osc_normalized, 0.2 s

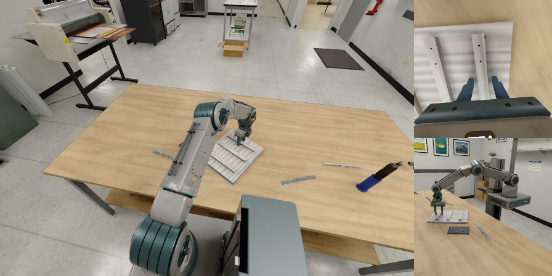R -148 -635 31, 0 1 -100, -52 -85 -1, 42. Base. Head -80 47. Camera -63 71 786, 12 -67 -73, -98 -17 0

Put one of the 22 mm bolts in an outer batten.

[-0.001, 0.005, -0.001, 0.000, 0.000, 0.000, 0.96, 0.000, 0.000, 0.000, 0.000, 0.000]
